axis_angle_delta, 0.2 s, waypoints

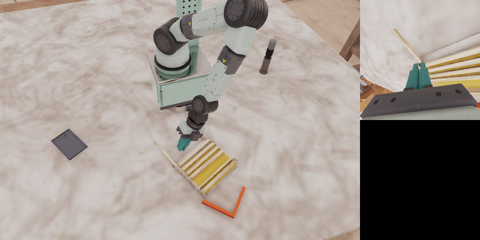R 347 -98 103, 11 -42 -90, -6 90 -43, 6. Camera 901 -280 1010, -59 19 -78, 30 95 0

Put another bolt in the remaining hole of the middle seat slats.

position: 0.1 1.7 0.0; rotation: -0.31 0.33 0.89 9.0; gripper: 0.5
